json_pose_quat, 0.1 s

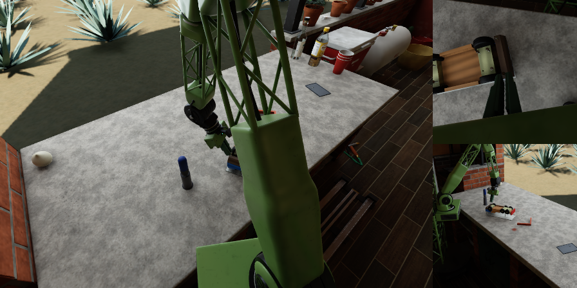R 516 56 106, -26 -45 -85, -86 52 -1, 6. Base. Head -8 48. Camera 18 184 739, 66 -9 -74, -14 -99 0
{"arm": {"position": [0.516, 0.056, 0.106], "rotation": [0.233, 0.471, -0.839, 0.139], "gripper": 0.006}, "base": [0.000, 0.000, 0.000], "head": [-0.138, 0.838]}

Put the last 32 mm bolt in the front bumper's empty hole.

{"arm": {"gripper": 0.000}, "head": [-0.136, 0.838]}
